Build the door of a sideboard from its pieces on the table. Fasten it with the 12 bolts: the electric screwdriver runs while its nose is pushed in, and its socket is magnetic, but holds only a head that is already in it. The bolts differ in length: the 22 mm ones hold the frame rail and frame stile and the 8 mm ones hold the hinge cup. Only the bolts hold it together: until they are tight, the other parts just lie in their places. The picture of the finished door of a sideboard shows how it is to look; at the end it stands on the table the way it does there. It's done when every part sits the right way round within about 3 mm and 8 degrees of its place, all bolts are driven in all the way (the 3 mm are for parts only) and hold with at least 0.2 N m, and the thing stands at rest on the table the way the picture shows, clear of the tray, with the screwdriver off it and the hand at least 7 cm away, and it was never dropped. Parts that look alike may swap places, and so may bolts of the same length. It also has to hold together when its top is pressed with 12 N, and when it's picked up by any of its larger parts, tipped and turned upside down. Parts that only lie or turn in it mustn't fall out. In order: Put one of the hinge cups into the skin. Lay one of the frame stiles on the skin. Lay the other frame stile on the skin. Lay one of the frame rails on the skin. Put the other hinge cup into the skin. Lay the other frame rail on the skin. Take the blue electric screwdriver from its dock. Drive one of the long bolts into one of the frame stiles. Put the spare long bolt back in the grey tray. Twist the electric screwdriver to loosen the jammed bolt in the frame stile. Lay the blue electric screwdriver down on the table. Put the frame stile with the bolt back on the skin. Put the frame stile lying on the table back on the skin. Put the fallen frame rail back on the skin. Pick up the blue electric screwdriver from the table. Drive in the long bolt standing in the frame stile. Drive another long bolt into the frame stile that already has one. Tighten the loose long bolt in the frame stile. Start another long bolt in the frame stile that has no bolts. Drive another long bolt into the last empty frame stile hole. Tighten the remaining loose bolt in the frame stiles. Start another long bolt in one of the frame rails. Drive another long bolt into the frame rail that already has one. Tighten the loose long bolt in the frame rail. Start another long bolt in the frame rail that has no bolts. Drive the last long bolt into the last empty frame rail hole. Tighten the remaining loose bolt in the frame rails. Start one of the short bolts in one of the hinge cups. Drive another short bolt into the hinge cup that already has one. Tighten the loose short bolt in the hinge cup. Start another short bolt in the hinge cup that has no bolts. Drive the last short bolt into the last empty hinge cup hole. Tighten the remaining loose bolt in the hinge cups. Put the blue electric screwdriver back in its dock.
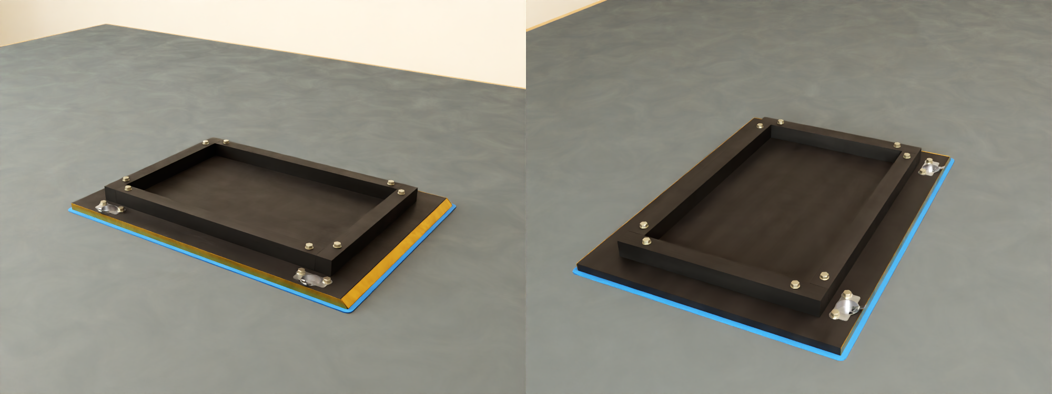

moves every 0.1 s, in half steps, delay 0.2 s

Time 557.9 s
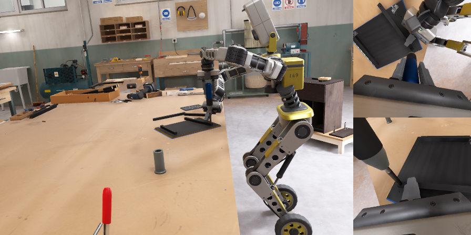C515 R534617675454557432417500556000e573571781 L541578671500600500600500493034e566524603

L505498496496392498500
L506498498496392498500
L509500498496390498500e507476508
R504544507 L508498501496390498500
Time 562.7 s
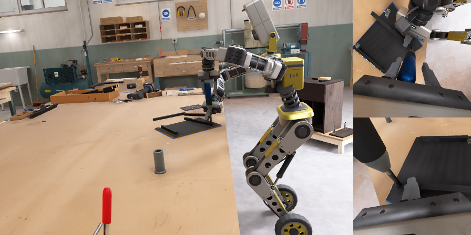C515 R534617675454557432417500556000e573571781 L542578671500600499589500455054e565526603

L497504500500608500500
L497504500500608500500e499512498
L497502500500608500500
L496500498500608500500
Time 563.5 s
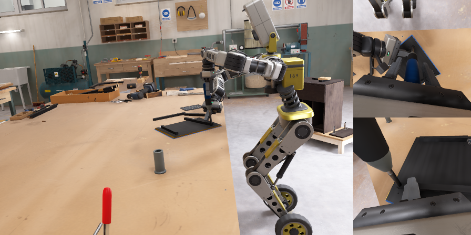C515 R534617675454557432417500556000e573571781 L542578671499600501455500411054e564531602

hold
R502544506 L497504500
hold
L497502500499500498460
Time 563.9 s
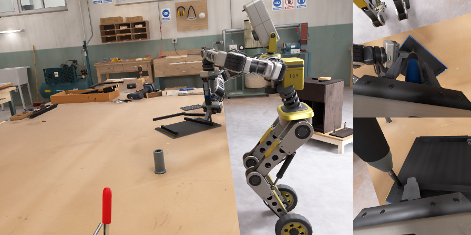C515 R534617675454557432417500556000e573571781 L542578671499600501444500417054e564531602

L497502500499500498460
R501544507 L497502500500500500460
L497504503502500499466
hold
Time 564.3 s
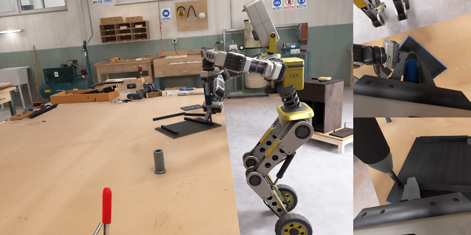C515 R534617675454557432417500556000e573571781 L542578671499600500444500417034e564531603

L495500504501470502500
L495500504503426503500
L495500504501400504500
L494500502500392506500e506482500
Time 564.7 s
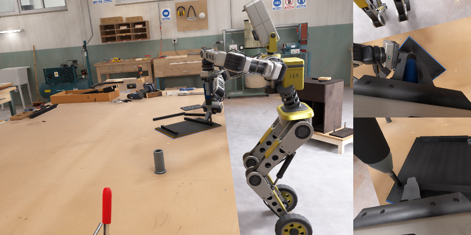C515 R534617675454557432417500556000e573572781 L542578670501600500451500413033e564531603

L493500501498390504500
L493500498498390504500
L495502497500392503500e504482502
L495500497498392501500
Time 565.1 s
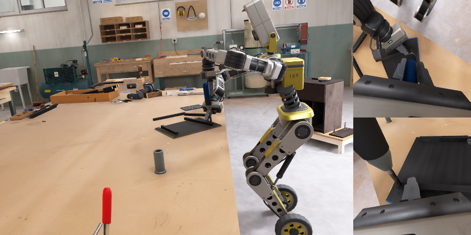C515 R534617675454557432417500556000e573571781 L542578671501600500525500403031e564529603

L495502497497392500500
L495506494497390500500e504484507
L493506492497390500500
L496502498500538500500
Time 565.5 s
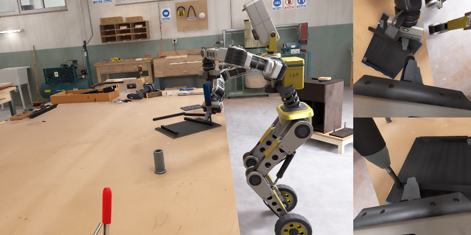C515 R534617675454557432417500556000e573571781 L542578672500600500581501441000e565526603

hold
L496502495500556500500
hold
hold
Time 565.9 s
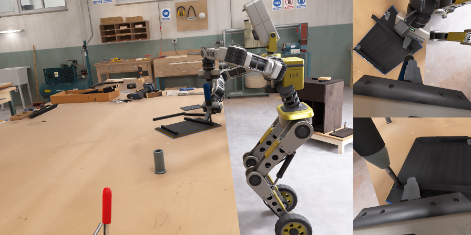C515 R534617675454557432417500556000e573572781 L542578672500600500593500463000e565525603

hold
hold
hold
hold
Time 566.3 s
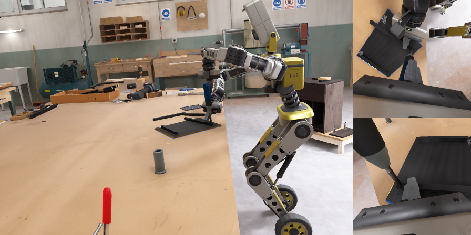C515 R534617675454557432417500556000e573571781 L543578672500600501588500453000e565526603

hold
hold
hold
hold
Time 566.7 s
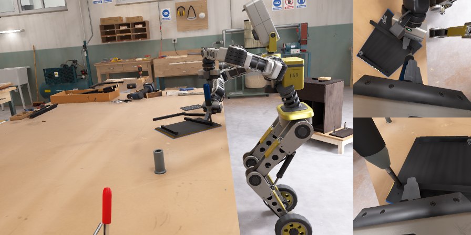C515 R534617675454557432417500556000e573571781 L543578672500600501588500453000e565526603

hold
hold
hold
hold
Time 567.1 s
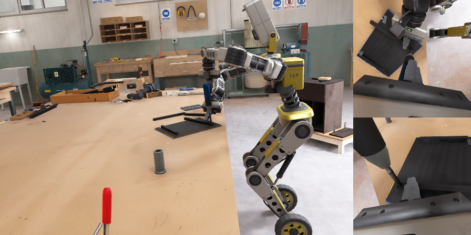C515 R534617675454557432417500556000e573572781 L542578672500600501588500453000e565526603

hold
hold
hold
hold
